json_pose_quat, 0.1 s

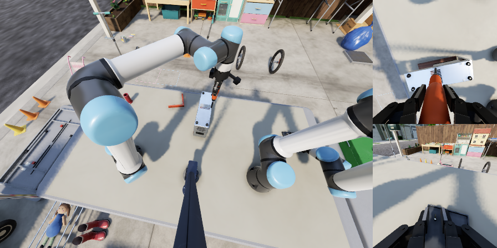R 387 -658 38, 80 38 -47, 42 -91 -1, 23. L 429 -65 330, 0 -1 -100, -97 25 0, 42. Camera -95 12 846, 48 9 -87, 18 -98 0
{"right": {"position": [0.387, -0.658, 0.038], "rotation": [0.114, -0.839, -0.184, -0.500], "gripper": 0.023}, "left": {"position": [0.429, -0.065, 0.330], "rotation": [0.004, 0.610, -0.792, 0.004], "gripper": 0.042}}

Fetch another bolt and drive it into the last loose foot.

{"left": {"position": [0.429, -0.065, 0.331], "gripper": 0.033}}
